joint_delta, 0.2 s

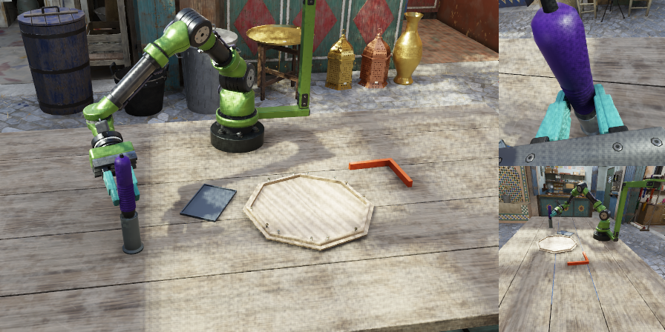R joints 32 45 -26 88 -67 -80 -99, 488 -313 896, 82 26 -52, 31 -95 0, 34. Camera 1481 -205 1527, -86 14 -50, 16 99 1

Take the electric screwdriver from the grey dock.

R499489497500493498512467
